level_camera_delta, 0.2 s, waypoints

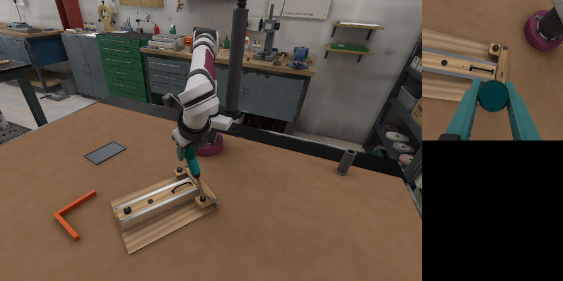R -51 355 474, -14 86 50, 77 -22 60, 34. Camera 599, 2 55 83, 100 -4 0

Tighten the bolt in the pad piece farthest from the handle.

R500484499500498501491
